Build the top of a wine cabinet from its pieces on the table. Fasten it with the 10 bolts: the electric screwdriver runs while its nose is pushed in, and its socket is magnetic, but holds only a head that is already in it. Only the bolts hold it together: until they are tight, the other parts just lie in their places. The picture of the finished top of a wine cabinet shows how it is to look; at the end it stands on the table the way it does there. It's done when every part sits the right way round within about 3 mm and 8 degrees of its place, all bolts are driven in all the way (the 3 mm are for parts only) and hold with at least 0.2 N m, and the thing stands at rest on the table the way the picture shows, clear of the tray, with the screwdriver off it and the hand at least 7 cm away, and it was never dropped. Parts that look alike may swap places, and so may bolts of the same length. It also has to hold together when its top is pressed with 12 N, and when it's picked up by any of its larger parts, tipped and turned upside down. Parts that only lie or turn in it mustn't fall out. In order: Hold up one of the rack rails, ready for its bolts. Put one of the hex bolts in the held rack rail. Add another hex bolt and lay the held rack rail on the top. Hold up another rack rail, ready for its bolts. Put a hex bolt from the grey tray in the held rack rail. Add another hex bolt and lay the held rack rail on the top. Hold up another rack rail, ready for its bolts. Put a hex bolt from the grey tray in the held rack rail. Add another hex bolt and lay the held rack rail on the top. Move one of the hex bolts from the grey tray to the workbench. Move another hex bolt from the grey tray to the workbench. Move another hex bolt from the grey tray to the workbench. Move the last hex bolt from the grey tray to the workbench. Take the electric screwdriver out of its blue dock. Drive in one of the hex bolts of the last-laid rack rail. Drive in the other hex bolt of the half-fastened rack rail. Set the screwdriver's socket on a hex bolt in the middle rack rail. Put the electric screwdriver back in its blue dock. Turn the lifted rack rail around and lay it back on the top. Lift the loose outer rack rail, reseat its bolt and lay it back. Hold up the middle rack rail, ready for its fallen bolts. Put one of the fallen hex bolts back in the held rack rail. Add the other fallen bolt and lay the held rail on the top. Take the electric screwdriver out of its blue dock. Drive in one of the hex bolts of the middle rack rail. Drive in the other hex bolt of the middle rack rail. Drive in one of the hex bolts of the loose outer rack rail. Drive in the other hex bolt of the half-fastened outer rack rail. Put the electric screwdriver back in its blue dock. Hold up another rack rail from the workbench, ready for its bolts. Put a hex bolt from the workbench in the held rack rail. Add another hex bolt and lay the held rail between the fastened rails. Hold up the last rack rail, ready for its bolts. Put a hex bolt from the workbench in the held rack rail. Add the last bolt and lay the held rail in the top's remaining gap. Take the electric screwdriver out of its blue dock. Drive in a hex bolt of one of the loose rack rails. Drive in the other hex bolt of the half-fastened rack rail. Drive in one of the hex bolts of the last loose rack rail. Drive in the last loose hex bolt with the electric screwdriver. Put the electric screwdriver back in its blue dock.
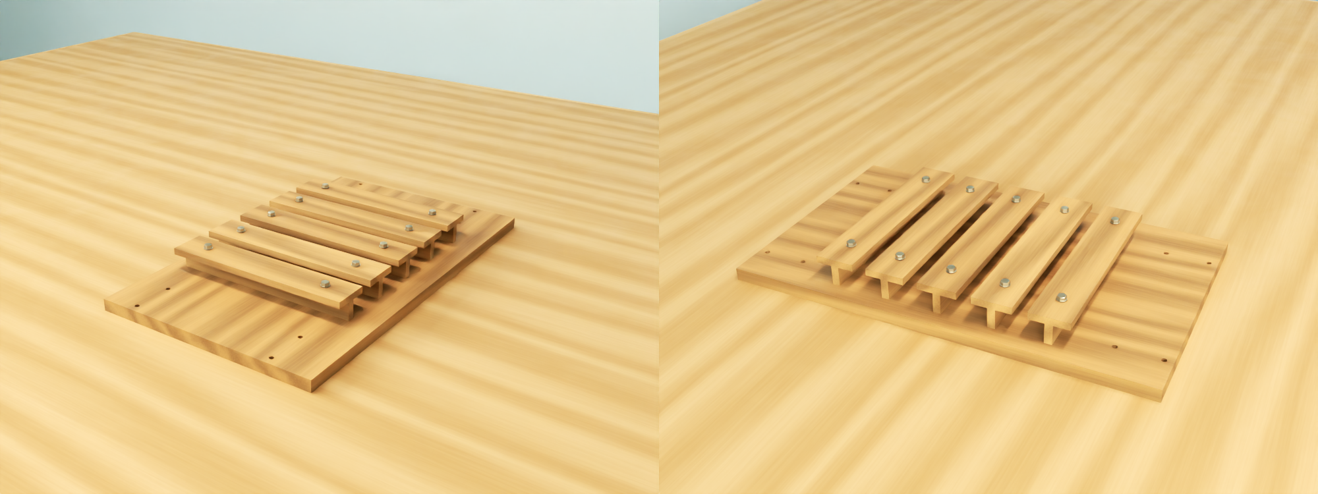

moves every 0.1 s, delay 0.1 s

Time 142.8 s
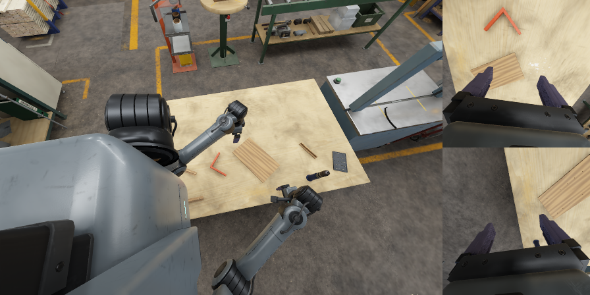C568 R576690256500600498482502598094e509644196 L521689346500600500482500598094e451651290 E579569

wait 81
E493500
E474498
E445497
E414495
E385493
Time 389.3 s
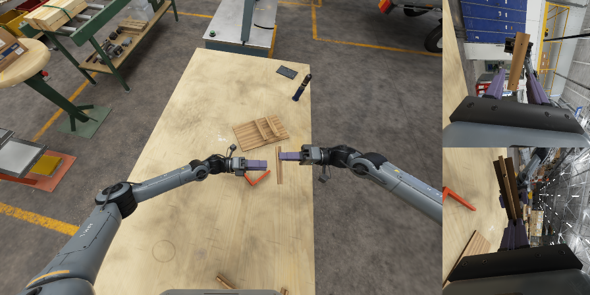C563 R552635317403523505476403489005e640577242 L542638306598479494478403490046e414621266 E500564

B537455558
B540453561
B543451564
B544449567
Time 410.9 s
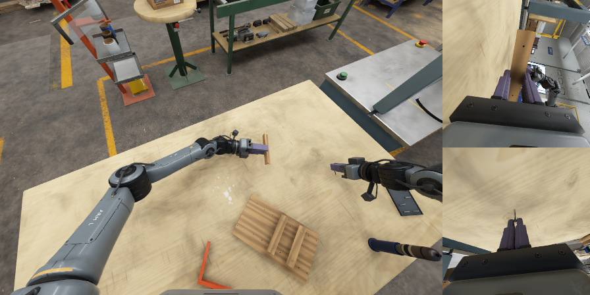C564 R614653302489590543404501472006e642565204 L549654319599513496513401500028e427612273 E500564

R447494507500475500500
R447493507501475500500
R448492506501474500500e496509530
R449493505500474500500
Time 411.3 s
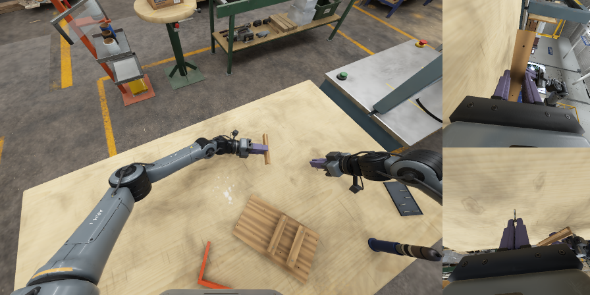C564 R589650305473589536422502437006e641570216 L549654319599513496513401500028e427612273 E500564

R449493506500474500500
R448494505500474500500e488510539
R448493505501475500500 Le498502500
R449493506501475500500e482507543
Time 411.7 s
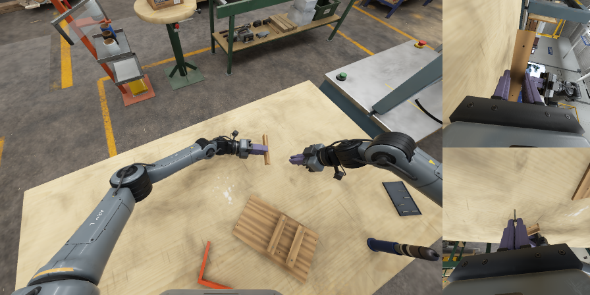C564 R570653310461589523453503412006e640580237 L553660322599513496513401500028e431618276 E500564

R449493505500475500500
R450492505500475500500
R455497504500477500500
R463503503501481500500
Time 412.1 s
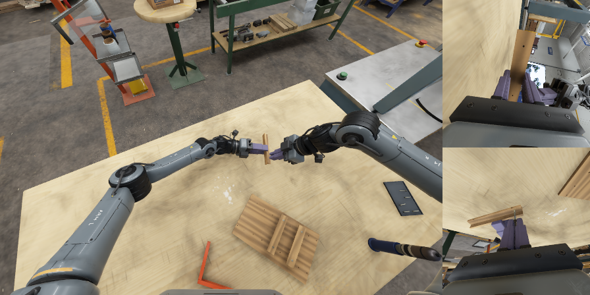C564 R543644309456589507490503401006e625577253 L549654320599513496513401500028e427613273 E500564

R474509502500486500500
R486515501500492500500
R494517500
R498515499
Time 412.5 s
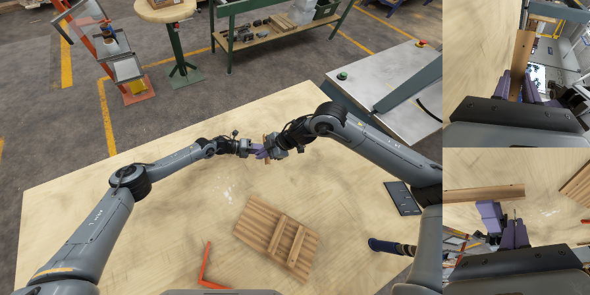C564 R533649310455589499508503400006e618580259 L549655319599513496513401500028e427613273 E500564

R500509500
R500504500
R500501500
hold
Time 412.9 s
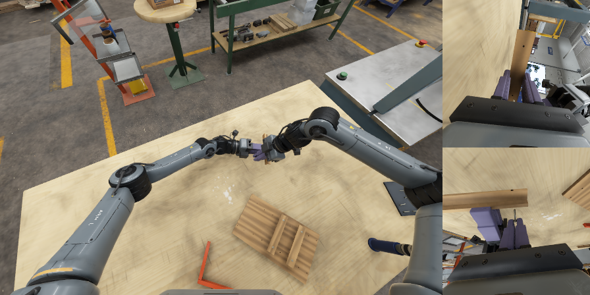C564 R533653309455589500508504400006e618581259 L549654319599513496513401500028e427613273 E500564

R500500500500499500500
hold
hold
hold
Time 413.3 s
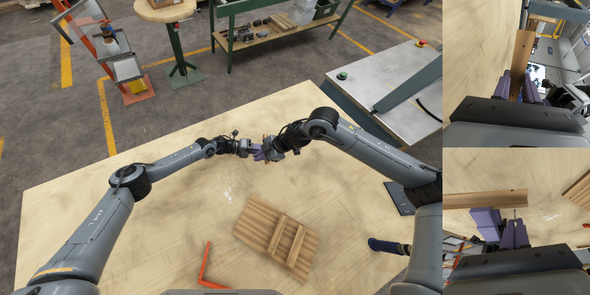C564 R533653309455589499508504400006e618581259 L549655319599513496513401500028e427613273 E500564

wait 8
R502501500500499500500
R504503501500497500500
R505503501
R504501500
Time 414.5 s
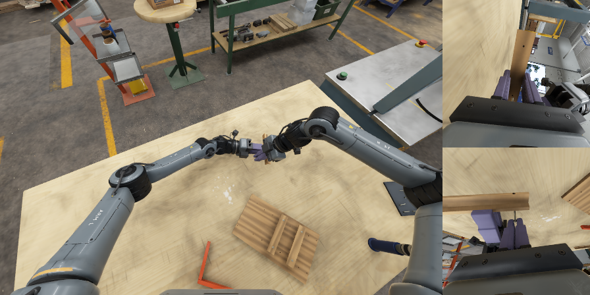C564 R534654310455589498511503401006e618581259 L549655319599513496513401500028e427613273 E500564

R503500500
R503500500
R503500500
R503500500
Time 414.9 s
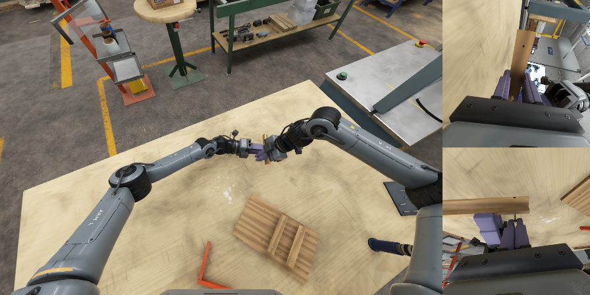C564 R536654309455589498511504401006e619581259 L549655319599513496513401500028e427613273 E500564

R502500500
R503501500500500500500
hold
hold
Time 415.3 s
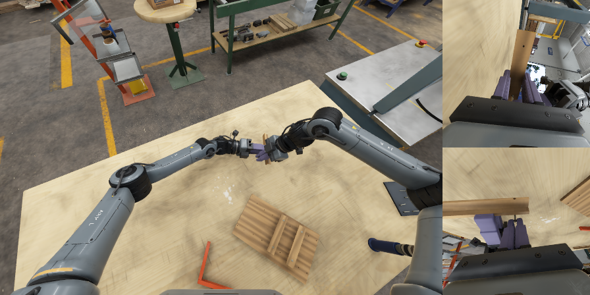C564 R537654309455589498511504401006e619581258 L549655319599513496513401500028e427613273 E500564

hold
hold
hold
R502500500
R504500500
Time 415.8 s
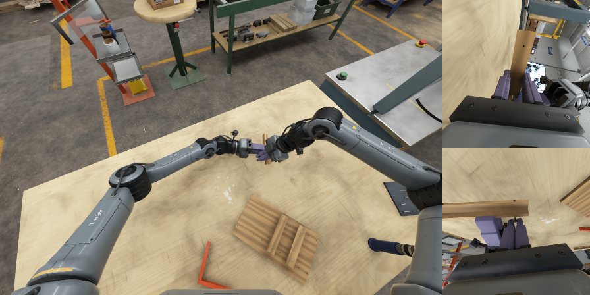C564 R537654309455589498511504401006e619581258 L549655319599513496513401500028e427613273 E500564

R505500500
R506501500
R506501500
R505500500
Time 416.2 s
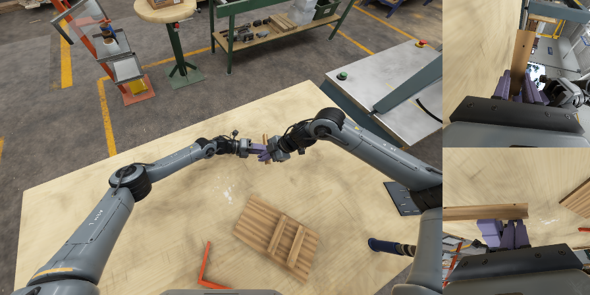C564 R539654309455589498511504401006e621581257 L549655319599513496513401500028e427613273 E500564

R503500501
R502500501
hold
hold
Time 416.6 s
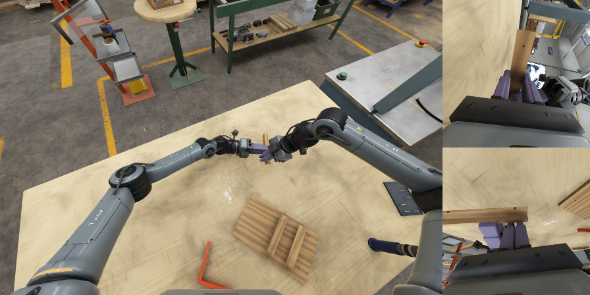C564 R540654309455589498511503401006e621581256 L549654319599513496513401500028e427613273 E500564

hold
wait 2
R500500500501500500515
R500500500501500500508
R500500500500500500500
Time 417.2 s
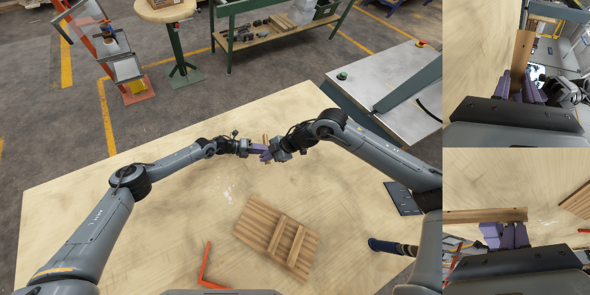C564 R540654309455589499511504401013e621581256 L549655319599513496513401500028e427613273 E500564

hold
R500499500
R500497500
R502492500
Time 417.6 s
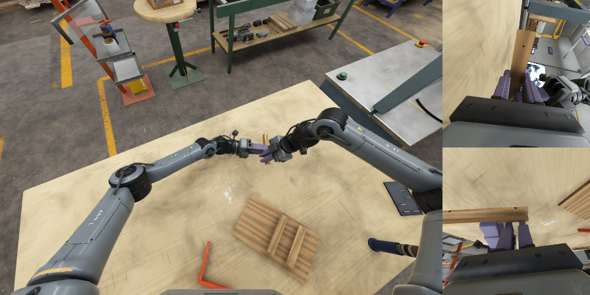C564 R540654309455589499511504401014e621580256 L549655319599513496513401500028e427613273 E500564

R504484499500501500500e504490497
R509480498500505500500
R519482498499511500500
R531488496499517500500
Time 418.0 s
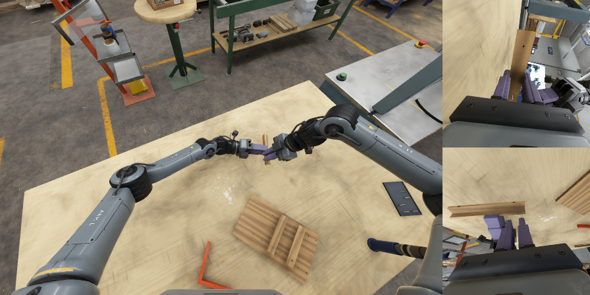C564 R549652312455589502503504400014e629582255 L553660323599513496513401500028e431618275 E500564

R541496495500523500500
R548504494499527501500
R551507493499528501500
R552507493499529500500
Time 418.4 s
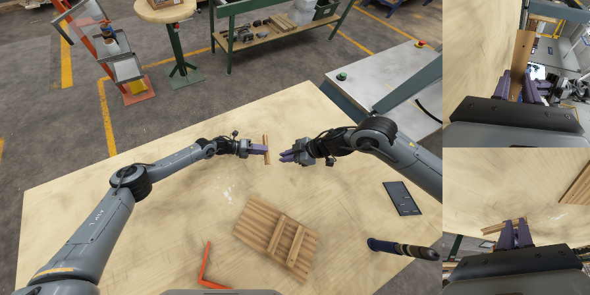C564 R566647307458589518464503407014e636575233 L549655319599513496513401500028e427613273 E500564

R552507494499529500500
R552507494500528500500
R552507493500528500500
R552508492499529500500
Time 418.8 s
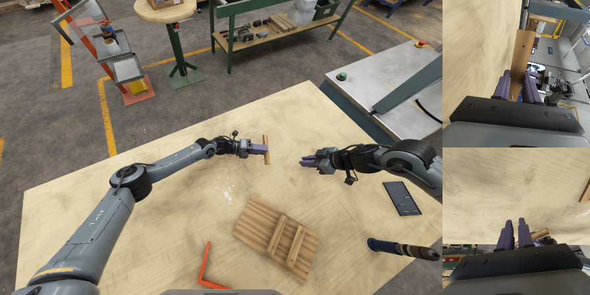C564 R589650304470589534428502431014e641569214 L549655319599513496513401500028e427613273 E500564

R552508492499529500500
R552508492500529500500e502491472
R553508492500529500500
R553507491499529500500
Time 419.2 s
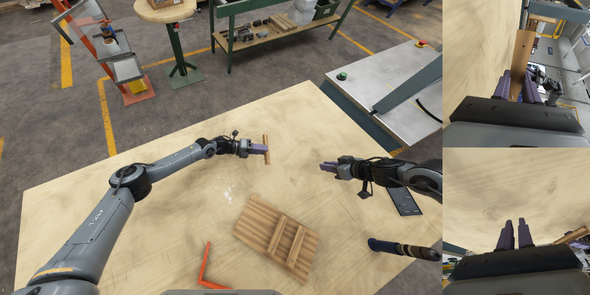C564 R613654300487590543405501470014e642564202 L549655319599513496513401500028e426613273 E500564

R553507491499529500500
R553508491500528500500
R554507490500528500500e500499490
R554507489499529500500
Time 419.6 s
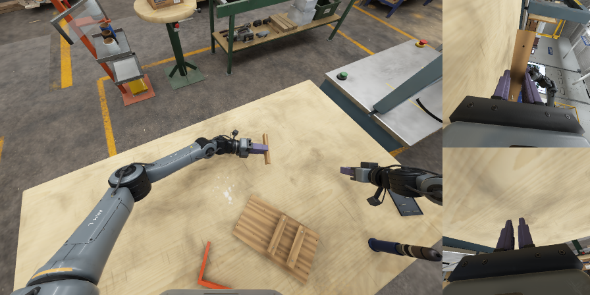C564 R638656296506590543401500513014e642561197 L549654319599513496513401500028e427612273 E500564

R553507490499529500500
R552507490499529500500
R552507490499529500500
R552507489499529499500
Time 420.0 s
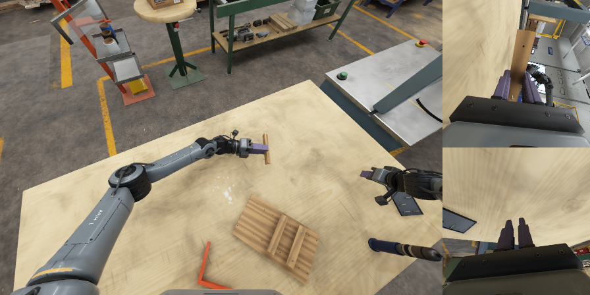C564 R661659291523591535417500555014e642562198 L549654319599513496513401500028e427613273 E500564

R551507488499529499500
R551507487499528500500
R551508488500528500500
R551507487499529500500
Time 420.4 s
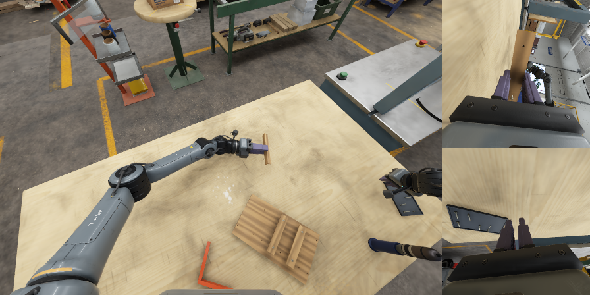C564 R685663285536591521448501586014e642566204 L549654319599513496513401500028e426612273 E500564

R550507487499529500500
R548507488499528500500
R545507489499526499500e493515537
R538505491499522499500
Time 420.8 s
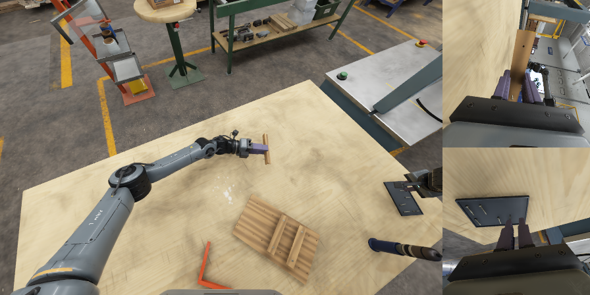C564 R706666278541591503489502599014e640572218 L549654319599513496513401500028e427612273 E500564

R527504494499516500500
R515503496500509500500
R506501498
R502500500
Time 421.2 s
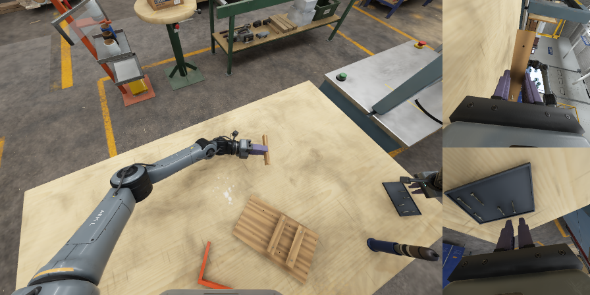C564 R718673280541591496505502600014e642583230 L553661322599513496513401500028e431618275 E500564

hold
hold
hold
hold
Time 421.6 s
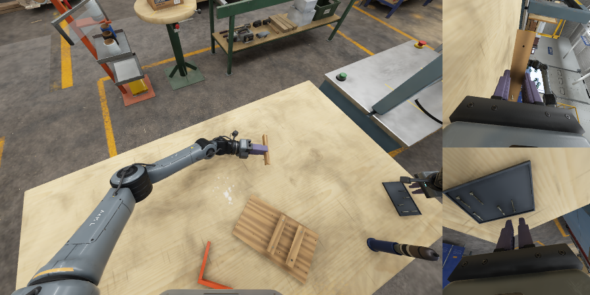C564 R718673280541591496504502600014e642583231 L553660323599513496513401500028e431618275 E500564

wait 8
R500501500500501500500
R500503500
R500506500
R501511500500501500500
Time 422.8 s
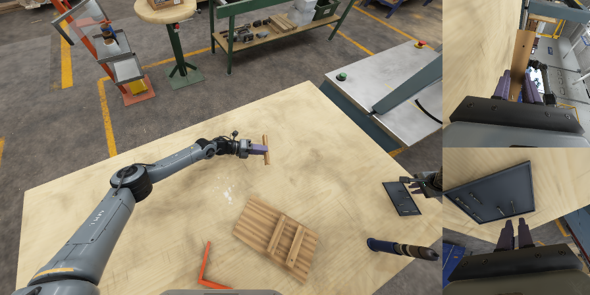C564 R718675280541591496505502600014e641584232 L553660323599513496513401500028e431618275 E500564

R501514499499502500500
R500513499
R500509500
R500506500
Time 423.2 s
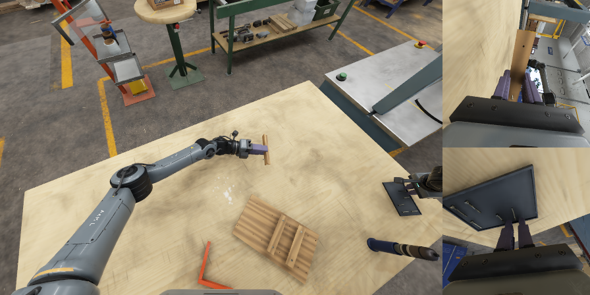C564 R718680280541591494507503600014e639587236 L553660323599513496513401500028e431618275 E500564

R501504500
hold
R500502500
hold
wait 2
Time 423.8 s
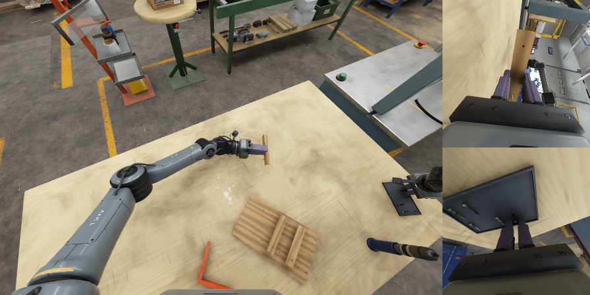C564 R718681280540591495507503600014e639588236 L553660323599513496513401500028e431618275 E500564

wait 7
R500502500500500500486
hold
hold
hold
hold
hold
hold
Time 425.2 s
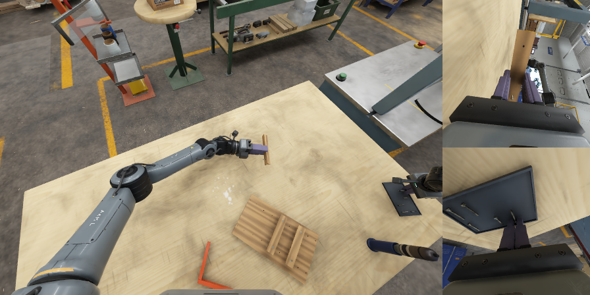C564 R718681280540591495507502600006e639588236 L553660323599513496513401500028e431618275 E500564

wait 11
R499501498
R499499498
R499496499
R497488501500499500500
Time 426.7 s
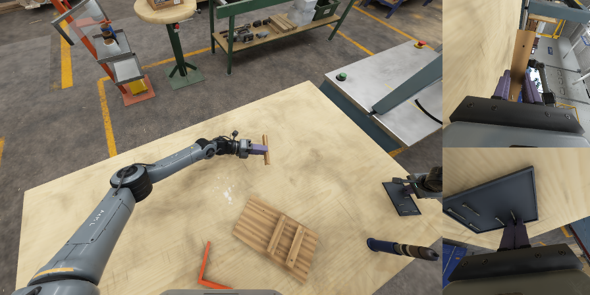C564 R718681280541591495507503600006e639587235 L553661322599513496513401500028e431618275 E500564

R493482503500496500500
R484480507501491500500
R473482511501486500500
R463487515500481500500
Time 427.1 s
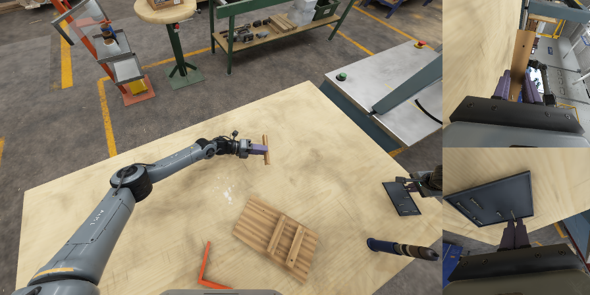C564 R713673282541591499497502600006e644580224 L553660323599513496513401500028e431618275 E500564

R455492518500477500500
R451494519501476501500
R451494518501476501500
R452494518500476501500
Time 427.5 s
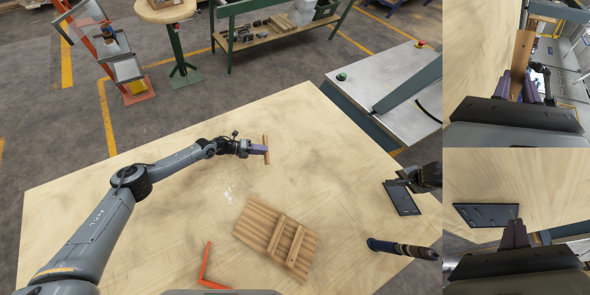C564 R693669290539591514463502593006e646573213 L553660323599513496513401500028e431618275 E500564

R452494519500475500500
R452494520501475500500
R452493519501476501500
R452493519500476501500
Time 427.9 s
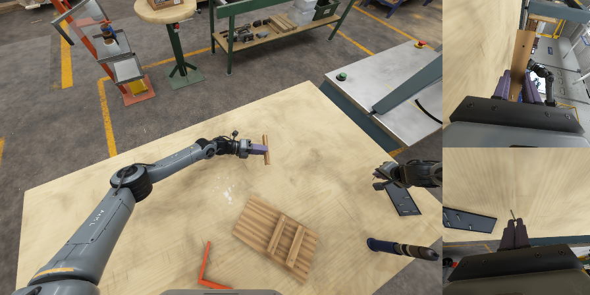C564 R672666299531591528432501573006e647571210 L553660323599513496513401500028e431618275 E500564

R452494519500476500500
R450494519501475500500
R450494517501475501500
R451495517500476501500
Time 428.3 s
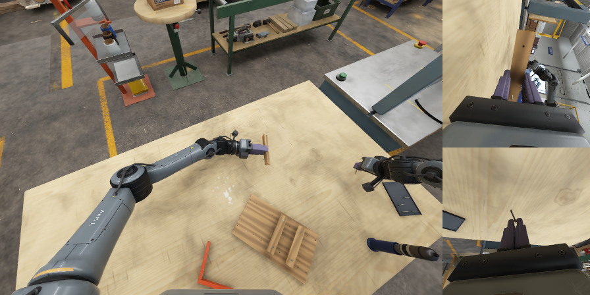C564 R650663307519591538409501542006e646571211 L553660323599513496513401500028e431618275 E500564

R451494517500476500500
R451493517501476500500
R451494517501476501500
R451493516500476501500
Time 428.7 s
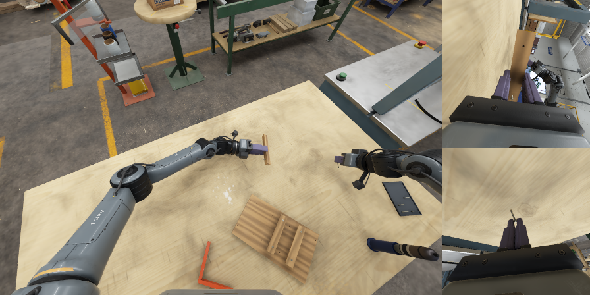C564 R628660315503590543400500507006e646575217 L553660323599513496513401500028e431618275 E500564

R451493515500476500500e496506521
R451493516501476500500 Le500500500
R451493516501476500500e493508526
R451494514500476500500
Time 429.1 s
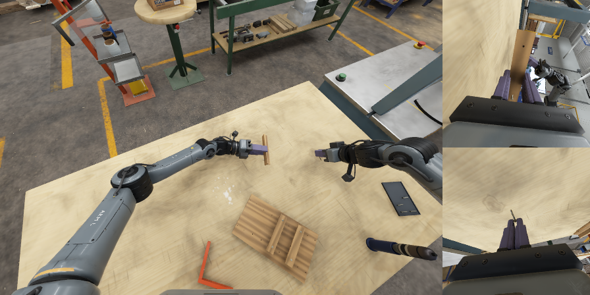C564 R605658322487590542405500470006e643580227 L553662323599513496513401500028e432618275 E500564

R450493515500476500500
R450495515500475500500e487508534
R451494514501476501500
R452493515501476501500
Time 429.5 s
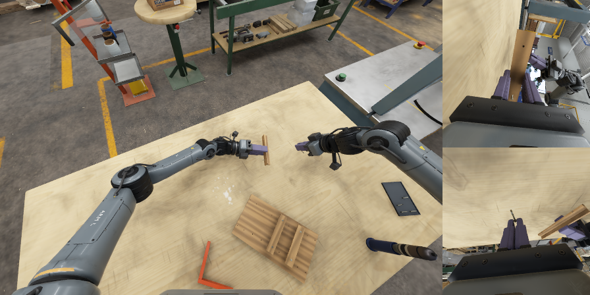C564 R583656329473590534423501436006e637583242 L553662323599513496513401500028e431619275 E500564

R452494515500476500500
R452493515500476500500
R453493515501476500500
R454494514501476500500
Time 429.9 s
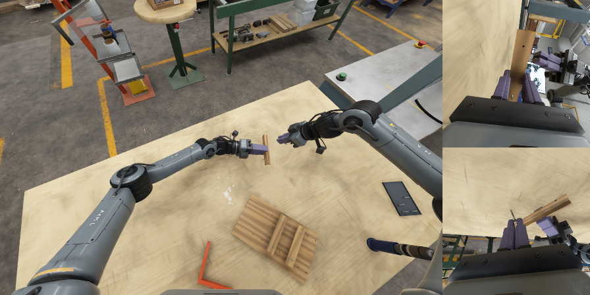C564 R561651335461589522452501413006e626584259 L553660323599513496513401500028e431618275 E500564

R455496513500477500500e465494537
R461501511500481500500
R471506508501486500500
R483514504501492500500
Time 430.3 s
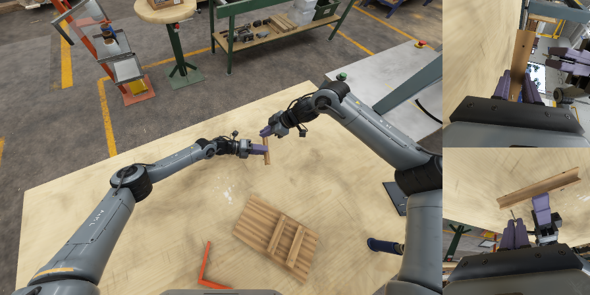C564 R542651340456589509482501402006e612582273 L553660323599513496513401500028e431618276 E500564

R492518502500496500500
R497516500
R499511499
R500506500
